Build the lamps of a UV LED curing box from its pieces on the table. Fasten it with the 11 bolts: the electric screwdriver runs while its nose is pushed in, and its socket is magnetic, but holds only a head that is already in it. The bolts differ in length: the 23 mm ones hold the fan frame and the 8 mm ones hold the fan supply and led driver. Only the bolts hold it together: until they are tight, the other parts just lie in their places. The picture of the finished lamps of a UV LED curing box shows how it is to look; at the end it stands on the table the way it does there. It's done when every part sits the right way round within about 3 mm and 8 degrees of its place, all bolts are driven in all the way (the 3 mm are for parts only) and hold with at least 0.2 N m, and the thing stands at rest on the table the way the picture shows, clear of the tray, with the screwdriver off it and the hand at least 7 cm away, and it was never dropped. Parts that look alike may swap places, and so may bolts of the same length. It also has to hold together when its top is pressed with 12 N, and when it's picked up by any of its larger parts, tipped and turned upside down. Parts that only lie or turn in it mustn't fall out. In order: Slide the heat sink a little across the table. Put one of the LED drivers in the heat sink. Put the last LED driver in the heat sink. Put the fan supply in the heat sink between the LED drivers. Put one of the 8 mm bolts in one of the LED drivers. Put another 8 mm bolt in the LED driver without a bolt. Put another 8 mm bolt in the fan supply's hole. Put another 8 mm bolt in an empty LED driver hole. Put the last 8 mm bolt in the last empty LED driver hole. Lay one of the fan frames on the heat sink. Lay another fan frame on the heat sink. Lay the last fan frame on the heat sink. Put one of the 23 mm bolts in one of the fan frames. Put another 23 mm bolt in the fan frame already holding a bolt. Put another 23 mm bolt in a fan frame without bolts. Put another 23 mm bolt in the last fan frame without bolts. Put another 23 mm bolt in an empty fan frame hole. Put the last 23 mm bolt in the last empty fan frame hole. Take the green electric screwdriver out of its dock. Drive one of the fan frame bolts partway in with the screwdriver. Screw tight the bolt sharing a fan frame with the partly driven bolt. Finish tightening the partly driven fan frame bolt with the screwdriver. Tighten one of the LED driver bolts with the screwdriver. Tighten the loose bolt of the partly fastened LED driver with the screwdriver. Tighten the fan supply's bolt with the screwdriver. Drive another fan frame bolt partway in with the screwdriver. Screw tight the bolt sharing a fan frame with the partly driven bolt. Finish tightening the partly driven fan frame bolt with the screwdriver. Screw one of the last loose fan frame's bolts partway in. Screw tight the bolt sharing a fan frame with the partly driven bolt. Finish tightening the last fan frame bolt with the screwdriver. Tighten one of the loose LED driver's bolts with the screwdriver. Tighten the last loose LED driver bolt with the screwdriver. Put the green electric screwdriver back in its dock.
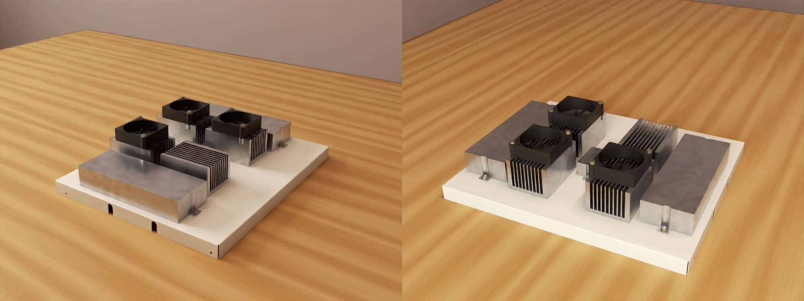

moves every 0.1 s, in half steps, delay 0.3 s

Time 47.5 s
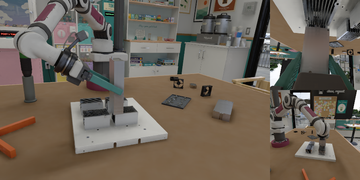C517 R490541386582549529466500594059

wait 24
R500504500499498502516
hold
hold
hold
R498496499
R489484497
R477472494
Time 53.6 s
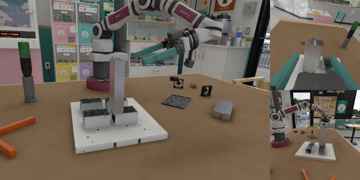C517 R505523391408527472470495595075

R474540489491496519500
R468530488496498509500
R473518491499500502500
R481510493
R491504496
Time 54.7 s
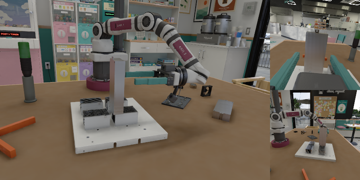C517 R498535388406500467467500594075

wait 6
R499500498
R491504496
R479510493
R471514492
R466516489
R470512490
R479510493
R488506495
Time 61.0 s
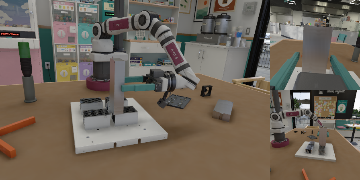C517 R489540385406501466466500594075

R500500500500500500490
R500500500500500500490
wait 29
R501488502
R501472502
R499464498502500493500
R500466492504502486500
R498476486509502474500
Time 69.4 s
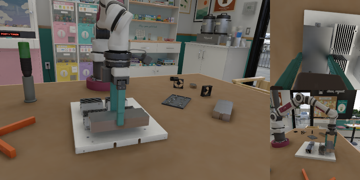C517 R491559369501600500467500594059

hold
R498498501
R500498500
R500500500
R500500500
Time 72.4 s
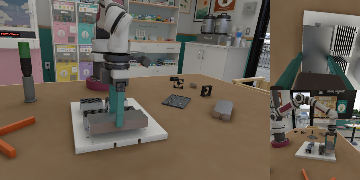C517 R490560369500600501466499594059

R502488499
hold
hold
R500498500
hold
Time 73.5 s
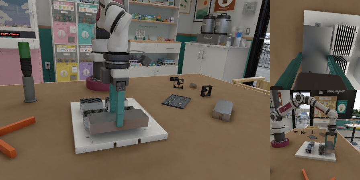C517 R491560369501600500466500594059

R500504500
R500506500
R500506500
R500508500
R500508500
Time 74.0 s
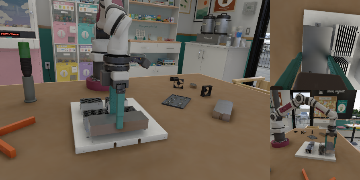C517 R491561369501600500466500594059

R501506502
R501502502
R500500500
R500500500
hold
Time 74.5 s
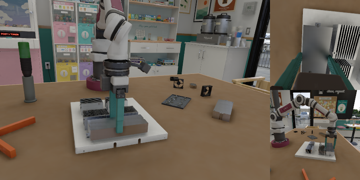C517 R491564369501600500466500594059

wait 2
R500496500
R500498500
R500500500
hold
R499498498
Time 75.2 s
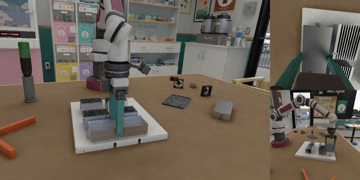C517 R491565369501600500466500594059

R500498500
R500500500
R499500498
hold
hold
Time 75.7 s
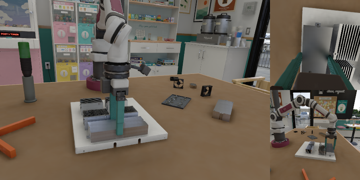C517 R491566369501600500466500594059

hold
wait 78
R499504498499500498514
R499504498499500498505
hold
hold
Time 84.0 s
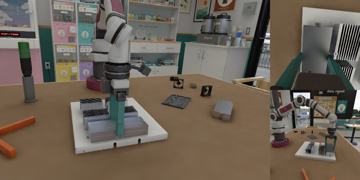C517 R491566369500600500466500594059

hold
hold
R501498502
R500486500
R500468500
R500456500
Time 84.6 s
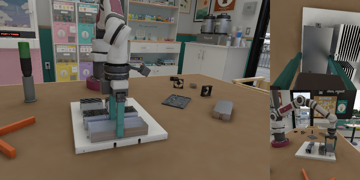C517 R491566368501600500466500594064

R503452503
R519450509501496502500
R537450519499494502513
R559454531497490503500
R574462541496486501500
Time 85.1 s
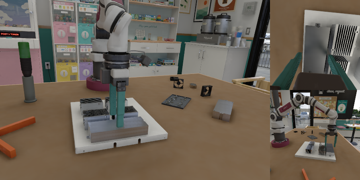C517 R491557369501600500466501594064

R584468547496482501500
R587472548498482501500
R590476547497482503500
R594480546496482501500
R597486547496482501500
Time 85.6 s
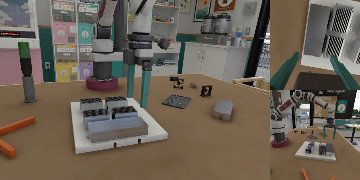C517 R509546378499600496455503589077

R598488553496482499500
R599490555496482499500
R599492557496482499500
R598494557496482499500
R596496560495482497500
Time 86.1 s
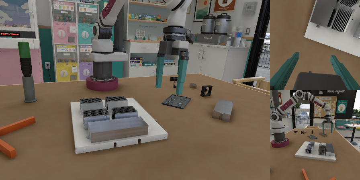C517 R531542389498600492443506582077

R594500558497482497500
R591504555497482497500
R591508555495482497500
R590510560495484497500
R590514561495484497500
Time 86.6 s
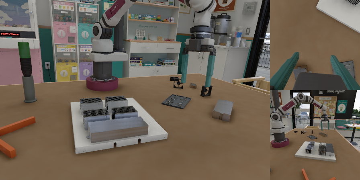C517 R556541404500599487430509571077

R593516565497484497500
R592520565497484497500
R583526564496484495500
R570532555496486495500
R558536544499490496500
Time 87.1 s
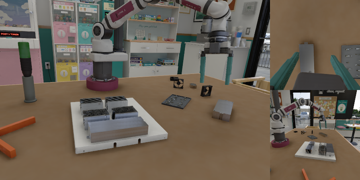C517 R579543420503599483421512560077

R544540529499494498500
R527542515499496498500
R514534504
R506524498
R503514497
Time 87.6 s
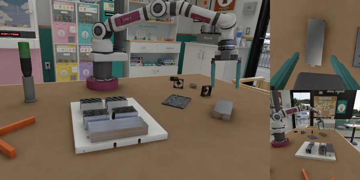C517 R595551433506598481415515551077

hold
hold
hold
hold
hold
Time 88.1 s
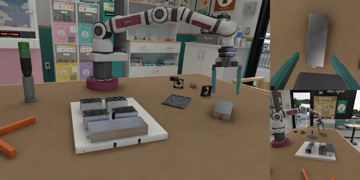C517 R597557434507598481415516550077

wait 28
R499498496
R494498487
R488502479
R481520470
R480536466
R484544471500502500500
R492542479
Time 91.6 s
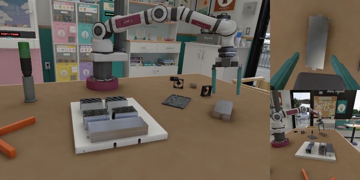C517 R596557431507598481415516550077

R498540486
R501536489
R502526493
R503516497
R501508498
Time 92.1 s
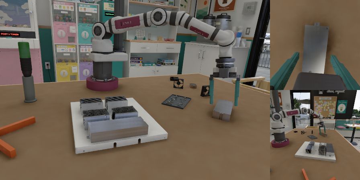C517 R593567425507598481415516551077

R499506498
hold
R501504502
hold
hold
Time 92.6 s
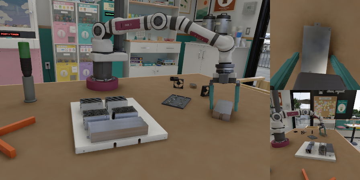C517 R593571424507598481415516551077

R498500501500500500460
R498500501500500500460
R500500500500500500460
R500500500500500500460
R500500500500500500490
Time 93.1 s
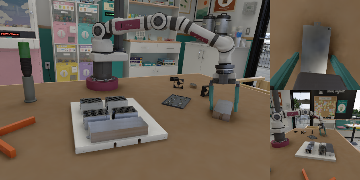C517 R593572424507598481415516551077

R500500500500500500490
R500500500500500500490
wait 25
R498490501
R498474501
R495456495
R488442493504502499500
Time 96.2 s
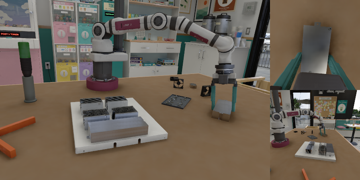C517 R593572424507598481415516551062

R469440486510504497500
R446440478515506496500
R423442472521508494500
R411444471525510493500
R405450473527512492500
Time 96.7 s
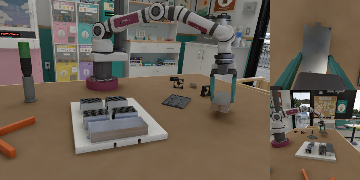C517 R588561422508599485416514553061

R404456476529514492500
R404460476530514489500
R404462476530512487500
R404464476529512485500
R405466475529514484500
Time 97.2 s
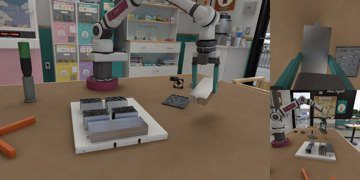C517 R563548415517598510423507564061

R407464479530514481500
R404464486529514479500
R405464490529516477500
R407466493531516477500
R405470496530516473500
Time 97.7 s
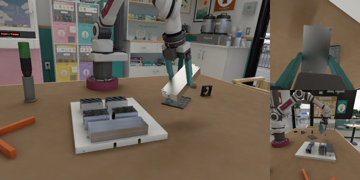C517 R538539409535588532432501573061

R401472497529516471500
R402472499527518469500
R406476500526518466500
R409480503525518464500
R413480502524520462500
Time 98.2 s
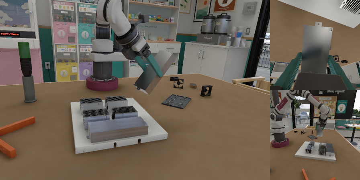C517 R516532408558569544441498581060

R415484501522520460490
R415492501518520460500
R424504503514520463500
R438516503512518468500
R457526502509512474500
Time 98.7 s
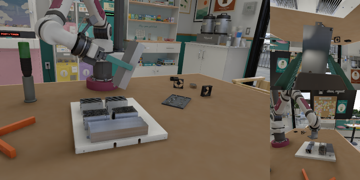C517 R490528409585533541457499590060

R473532499506508484500
R488532501
R496524501501502498500
R501512502
R500504500
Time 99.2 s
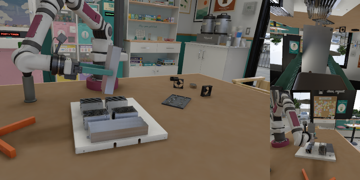C517 R480534409593514534466500594060

hold
hold
R500496500501500498500
hold
hold
R500498500499500498500
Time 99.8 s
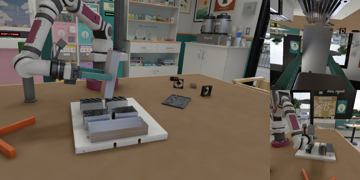C517 R480537410593514533466500594060

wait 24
R498496501504500491500
R498498499506502477500
R496498495508504471500
R497502497507502479500
R498506499
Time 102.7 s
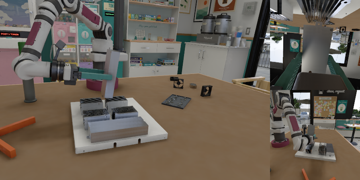C517 R480537410594506533466501594060

R500508500
R502506499
R502504499
R500502500
R500502500
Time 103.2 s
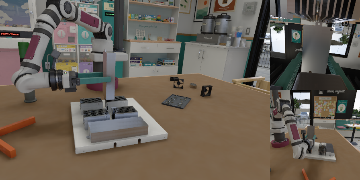C517 R479538409594497533467501594060

R500502500
R502502499
R502502499
R500502500
R500502500
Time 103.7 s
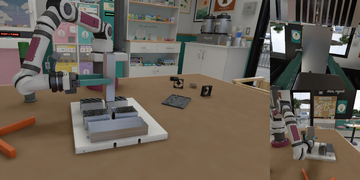C517 R479540409594497533467501594060

hold
R501502502
hold
hold
hold
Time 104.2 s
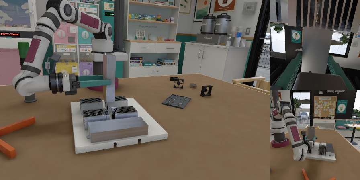C517 R479540409594497533467501594060

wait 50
R501504502499500502516
hold
hold
hold
R495498497
R483492490
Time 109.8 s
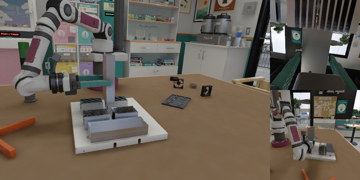C517 R479541409595498532468501595075

R469486486
R460482484
R459480487
R462482490501500502500
R471476494500498508500
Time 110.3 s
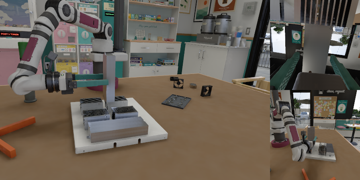C517 R476539407595498533467501595076

R484464494499494519500
R497452497497492532500
R506446500496490543500
R512446505493488550500
R515448508495486554500
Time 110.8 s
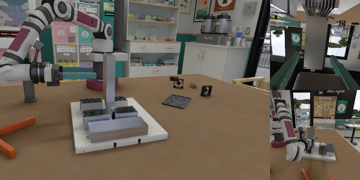C517 R467533405594505534466499594076

R517452510493486556500
R521458509491488557500
R523464508491488555500
R521470507491488555500
R518474505489488555500
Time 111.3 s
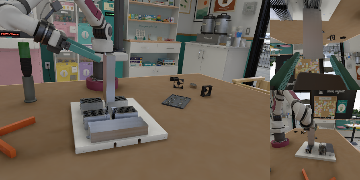C517 R471519406578546542460486591076

R519478507489490555500
R517482510487490556500
R515486508485490556500
R516488506484490554500
R519490507484492554500
